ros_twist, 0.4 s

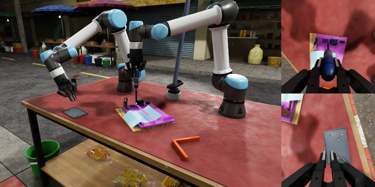R 608 -377 98, -22 37 -90, 92 -23 -32, 10. L 352 -87 235, -1 0 -100, -91 41 0, 29. Camera 1262 600 482, -77 -55 -31, -58 81 0

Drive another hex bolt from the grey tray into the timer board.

right_twist: {linear: {x: 0.013, y: -0.060, z: -0.075}, angular: {x: -0.02, y: -0.67, z: 0.81}}
right_gripper: {position: 0.010}
left_twist: {linear: {x: 0.000, y: 0.000, z: 0.000}, angular: {x: 0.00, y: 0.00, z: 0.00}}
left_gripper: {position: 0.000}
